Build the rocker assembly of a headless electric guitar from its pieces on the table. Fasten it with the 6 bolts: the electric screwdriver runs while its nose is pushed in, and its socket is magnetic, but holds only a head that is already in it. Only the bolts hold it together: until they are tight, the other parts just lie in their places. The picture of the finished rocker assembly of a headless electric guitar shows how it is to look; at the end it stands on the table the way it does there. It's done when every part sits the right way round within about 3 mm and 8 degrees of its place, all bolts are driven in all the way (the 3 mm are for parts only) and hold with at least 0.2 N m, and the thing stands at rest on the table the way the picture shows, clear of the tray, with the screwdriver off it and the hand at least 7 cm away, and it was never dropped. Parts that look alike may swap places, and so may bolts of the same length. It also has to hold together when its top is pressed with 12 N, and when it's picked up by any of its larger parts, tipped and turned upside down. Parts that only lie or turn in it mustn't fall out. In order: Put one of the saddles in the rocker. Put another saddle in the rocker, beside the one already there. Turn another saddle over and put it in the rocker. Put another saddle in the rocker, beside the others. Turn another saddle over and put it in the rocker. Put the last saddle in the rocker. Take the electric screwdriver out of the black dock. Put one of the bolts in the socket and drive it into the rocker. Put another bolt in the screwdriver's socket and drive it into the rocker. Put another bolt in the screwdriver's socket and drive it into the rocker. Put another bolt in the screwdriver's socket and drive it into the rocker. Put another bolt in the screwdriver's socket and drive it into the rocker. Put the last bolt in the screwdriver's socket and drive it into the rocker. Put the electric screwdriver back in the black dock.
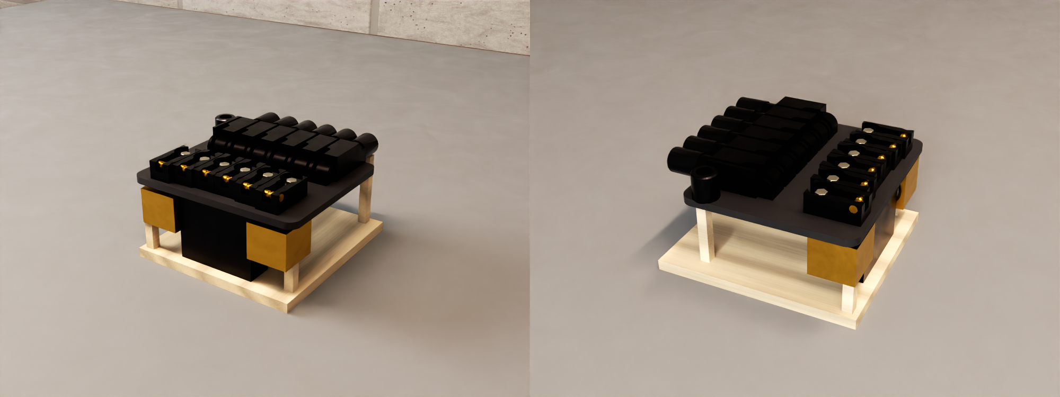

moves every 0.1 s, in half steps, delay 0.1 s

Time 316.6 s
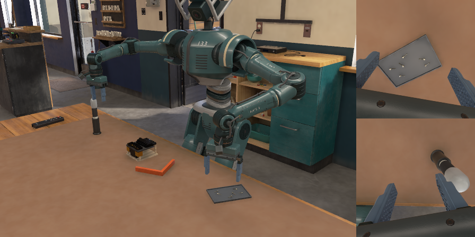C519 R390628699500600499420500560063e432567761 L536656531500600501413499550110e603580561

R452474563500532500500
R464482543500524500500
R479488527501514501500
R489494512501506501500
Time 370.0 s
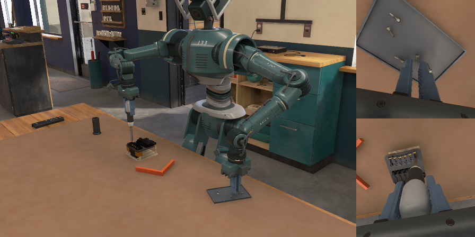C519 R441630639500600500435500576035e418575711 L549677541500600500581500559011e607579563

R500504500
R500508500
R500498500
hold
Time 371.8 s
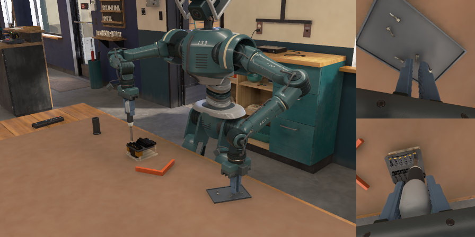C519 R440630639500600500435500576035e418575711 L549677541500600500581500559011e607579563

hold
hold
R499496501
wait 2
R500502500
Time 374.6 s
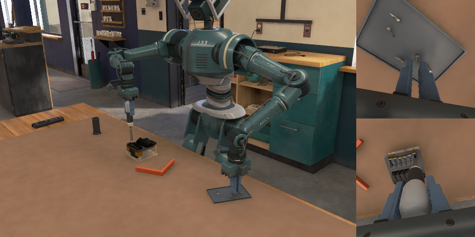C519 R440630639500600500435500576035e418575711 L549677541500600500581500559011e607579563

hold
hold
R500500500
R500504500
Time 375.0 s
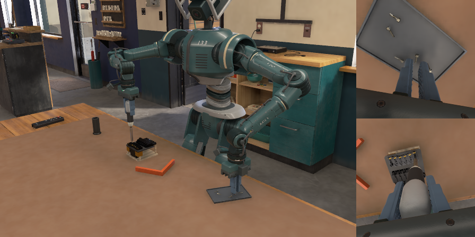C519 R441630639500600500435500576035e418575711 L549677541500600500581500559011e607579563

R500506500
R500498500
hold
hold
hold
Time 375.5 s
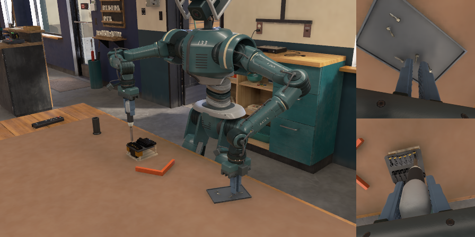C519 R440630639500600500435500576035e418575711 L549677541500600500581500559011e607579563

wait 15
R501496501
R501494501
R499498501
R499502501
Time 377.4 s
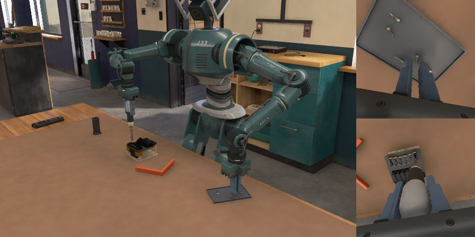C519 R441630639500600500435500576035e418575711 L549677541500600500581500559011e607579563

R499506501
R500508500
R501508499
R501508499
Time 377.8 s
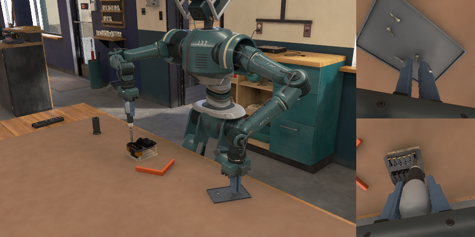C519 R440631640500600500435500576035e418576712 L549677541500600500581500559011e607579563

hold
R500502500
R500498500
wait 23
R500502500
R500506500
R500510500
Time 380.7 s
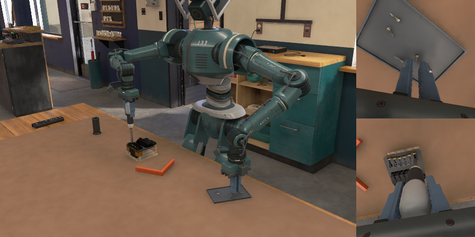C519 R440632639500600500435500576035e418576711 L549677541500600500581500559011e607578563

R500512500
hold
hold
hold
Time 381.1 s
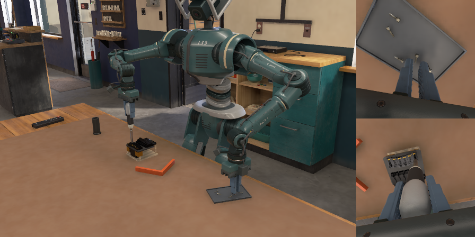C519 R440633639500600500435500576035e419576711 L549677541500600500581500559011e607579563

hold
hold
hold
hold
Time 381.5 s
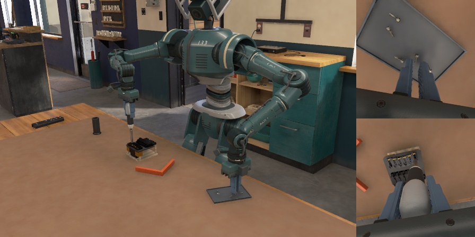C519 R440633639500600500435500576035e418577711 L549677541500600500581500559011e607579563

Re506530503
R500508500 L500500500500500500503
L500502500500498500500
L500506500500496500500
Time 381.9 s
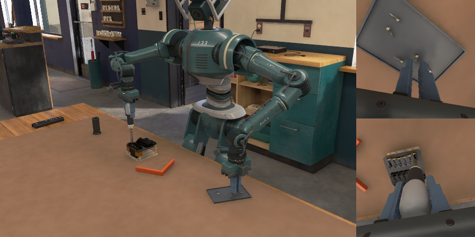C519 R440633639499600500435500576035e419580711 L549677541500600500581500559011e607579563

R500508500 L499512501500494500496
L499512501500492500500
R500510500 L500510500
L500510500
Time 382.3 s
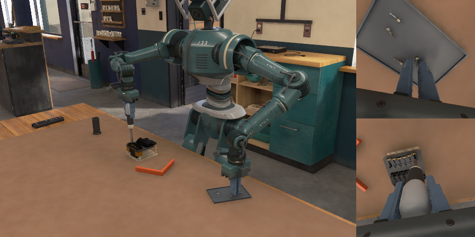C519 R440633639500600500435500576035e419580711 L549679541500600500578500562009e607580563

L499510499
L499508499
L500500500
hold
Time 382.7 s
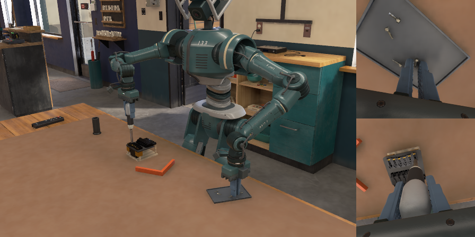C519 R440633639500600500435500576035e419580711 L549680541500600500578500563009e606581563

R500508500 L499500499
hold
hold
hold
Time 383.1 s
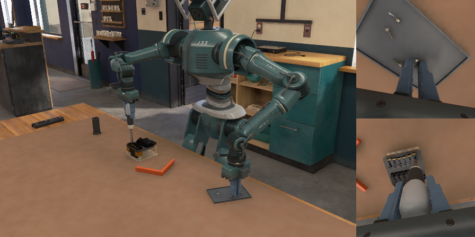C519 R440634639500600500435500576035e419580711 L549680541500600500578500563009e606581563

hold
R500508500
R500510500 L500500500500500500491
hold
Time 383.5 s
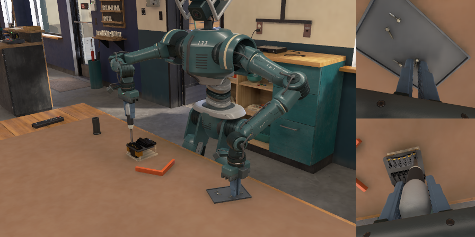C519 R440634639500600500435500576035e419580711 L549680541500600500578500563009e606581563

hold
hold
hold
hold
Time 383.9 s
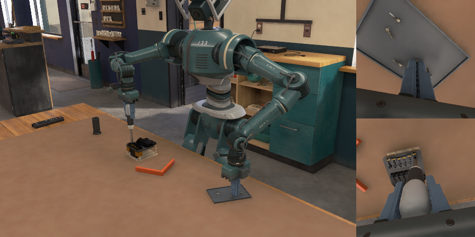C519 R440634639500600500435500576035e419580711 L549680541500600500578500563002e606581563

R500510500
hold
hold
hold
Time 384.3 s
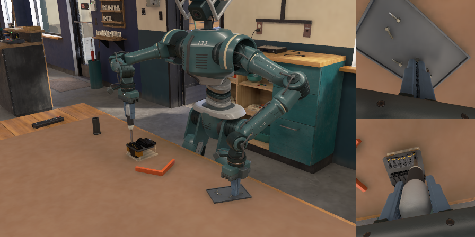C519 R440634639500600500435500576035e419580711 L549680541500600500578500563002e606581563

hold
hold
hold
R500510500
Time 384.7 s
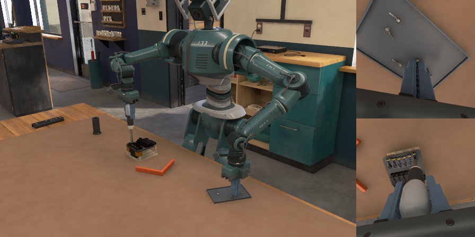C519 R440634639500600500435500576035e419581711 L549680541500600500578500563002e606581563

hold
R500508500
hold
hold
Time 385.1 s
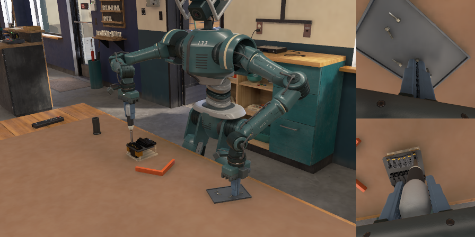C519 R440634639499600500434500575035e419581711 L549680541500600500578500563002e606581563

R500510500
hold
R500508500
hold
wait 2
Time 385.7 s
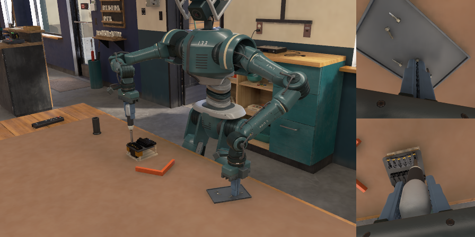C519 R440634639500600500435500576035e419581711 L549680541500600500578500563002e606581563

hold
hold
hold
Re511542503
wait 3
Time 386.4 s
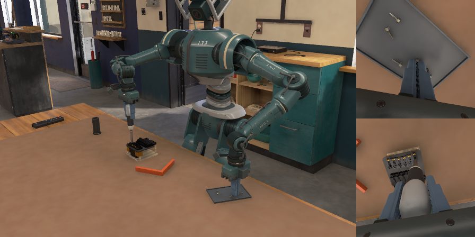C519 R440634639499600500435500576035e421585711 L549680541500600500578500563002e606581563

hold
R500510500
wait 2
R500506500 L499496499
R501500501 L497488500
R501490501 L493478507504500502500
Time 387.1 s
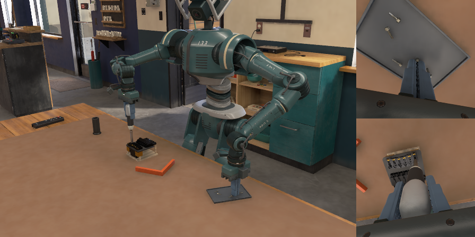C519 R440634639500600500435500576035e421585711 L549680541500600500578500563002e606581563

R501480501 L482472519510502502500
R504470499 L464474535518506505500
R506466495 L448478553526508508500
R513470488 L435484562533510510500
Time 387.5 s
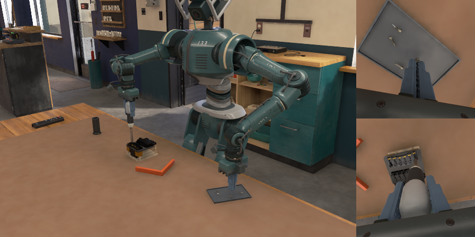C519 R441631639500600500435500576035e420584711 L545675545498600506579497561002e606579563

R518474484 L427488566535510512500
R527476479 L426486567535510512500
R531478475 L426480564536510513500
R532480473 L426478564536510516500
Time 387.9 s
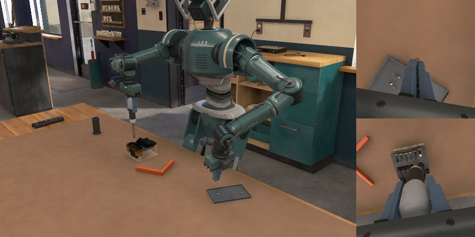C519 R445625636500600500435500576035e420582706 L530671559492595531584490554002e601587562

R532480473e502478463 L427480566536510516500
R530478473e499466463 L429482567535510514500
R530476473 L427482566533510516500e452542503
R534478475 L426482564535508517500
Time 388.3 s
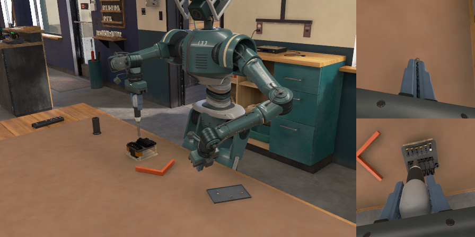C519 R451621630499600500435500576035e421578698 L515667572485582555589486544002e592596561

R534478475 L427482566535508517500
R534482478e509478465 L430480566533506519500
R532480476e507466466 L432474565533506519500
R534480475 L432474565534506520500
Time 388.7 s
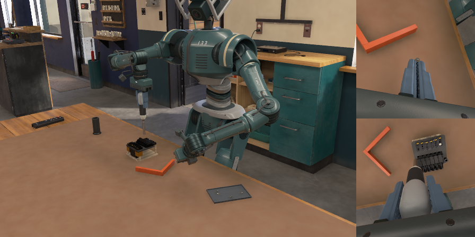C519 R458617625500600500435500576035e423575690 L500662586480564575593488535002e581605564

R535480473 L429476564534506520500
R532480473 L429478564533504519500
R530480476 L430480566533504519500
R525486480 L434480565530502519500
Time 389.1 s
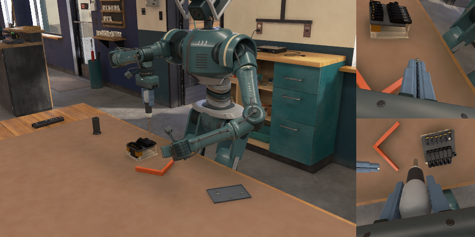C519 R465613620500600500435500576035e425571682 L485657600476540589596494529002e568614569

R519494483 L440480562527502518500
R512506489 L453484553519500512500
R504512496 L467490544512500508500
R501512499e499500501 L480496532
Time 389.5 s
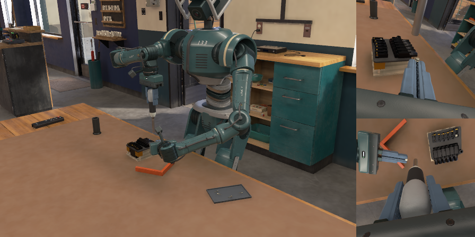C519 R469612616500600500435500576035e428570677 L473653612474518595596500526002e557621577

R500508500 L491498519e493502501
L497500508
hold
hold
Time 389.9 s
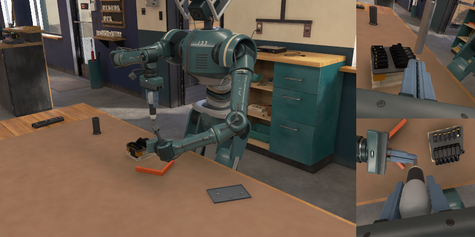C519 R470614616500600500435500576035e428570678 L470652617474516595596501526002e555622578

hold
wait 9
R501500501
R501502501
R501506501
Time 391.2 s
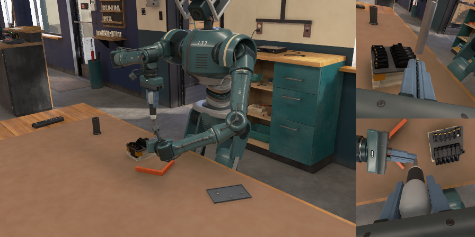C519 R470614616500600500435500576035e428570678 L470652617474516595596501526002e555622579

R501510501 L500498500
R503512503
R503510503
R503508500
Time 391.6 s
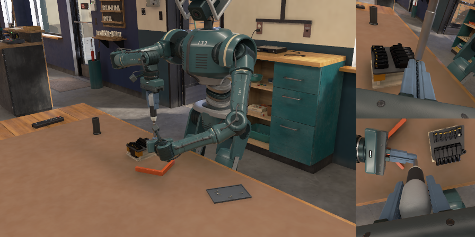C519 R470616616500600500435500576035e428571678 L470652617474516595596501526002e555622578

R503508500
R503510500
R503510500
R501510499
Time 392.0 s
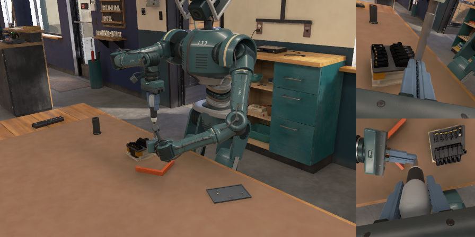C519 R470618616499600500435500576035e428572678 L470653617474517595596501526002e555622578

R501510499
R501510499
hold
hold
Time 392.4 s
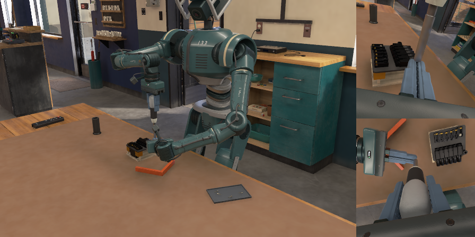C519 R470618616499600500435499576035e428572677 L470653617474517595596501526001e555622578

R501504501
R501500501 L500494500503500500500
R501498501
R503498500
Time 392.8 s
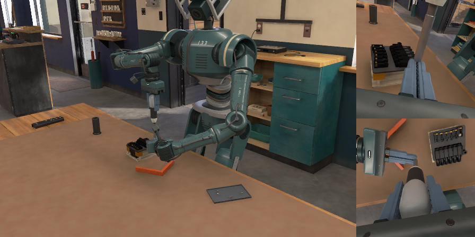C519 R470618616499600500435500576035e428572678 L470652617474516595597501526002e555622578

R501500499
hold
hold
hold
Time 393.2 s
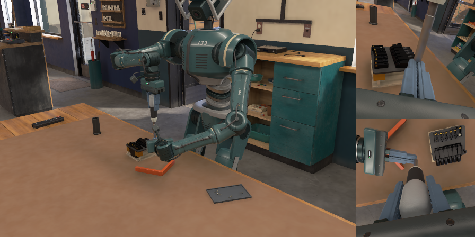C519 R470617616499600500435499576035e428572677 L470652617474516595597501526001e555622578

hold
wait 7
L499498501
L499500501501500501514
L499500501501500501510
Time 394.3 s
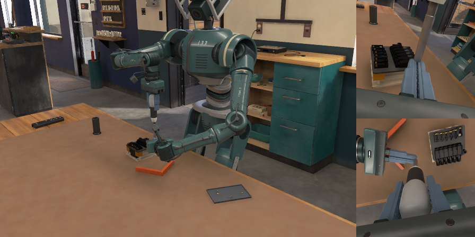C519 R470617616499600500435499576035e428572677 L470652617474516595597500526001e555622578

hold
L501498501
R500500500
R500494500
R500488500
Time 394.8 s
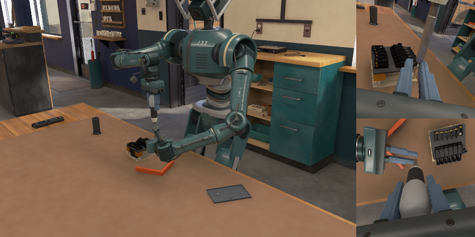C519 R471617616500600500435500576035e428572677 L470652617474516595596501526011e555622579

R501482499
R501478501
R500480500
R497486500
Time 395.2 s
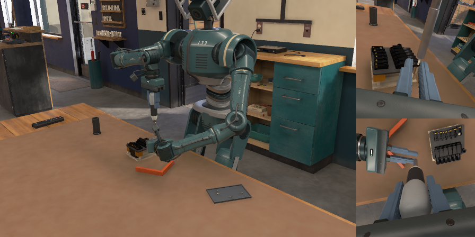C519 R471615616500600500435500576035e428571677 L470652617474515595597501526011e555622579

hold
hold
hold
hold
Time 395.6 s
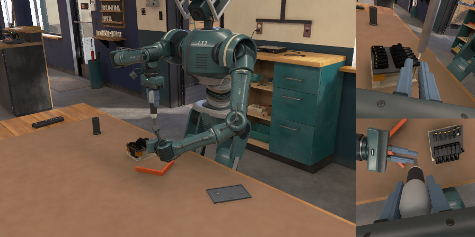C519 R470613616500600500435500576035e428570677 L470652617474515595597501526011e555622579

hold
hold
hold
hold
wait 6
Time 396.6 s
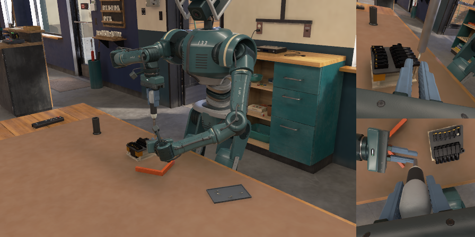C519 R470613616500600500435500576035e428570677 L470652617474515595597501526011e555622579

hold
hold
hold
hold
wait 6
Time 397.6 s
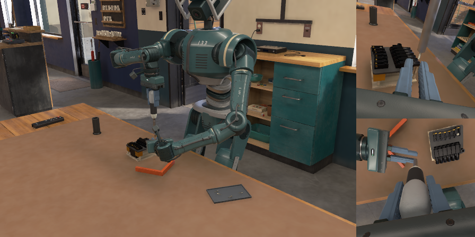C519 R470613616500600500435500576035e428570677 L470652617474515595597501526011e555622579

hold
hold
hold
hold
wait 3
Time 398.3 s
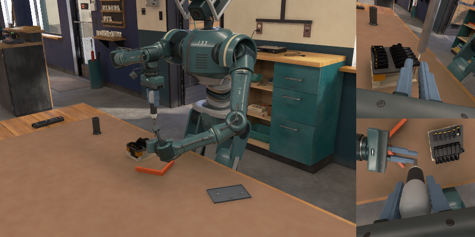C519 R470613616500600500435500576035e428570677 L470652617474515595597501526011e555622579

hold
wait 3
R499498501 L502500496
R496498504 L502498490
R488500508 L507500478497500497500
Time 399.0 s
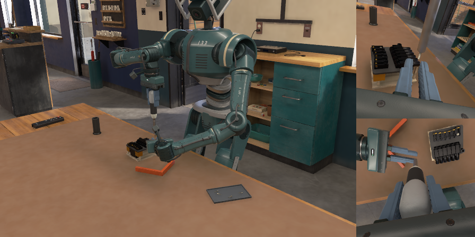C519 R470613616500600500435500576035e428570677 L470652617474515595597501526011e555622579

R482502513 L517504465493500493500
R474502518 L529508455488498487500
R469502523 L541512447483496481500
R466502525 L548516443477494475500
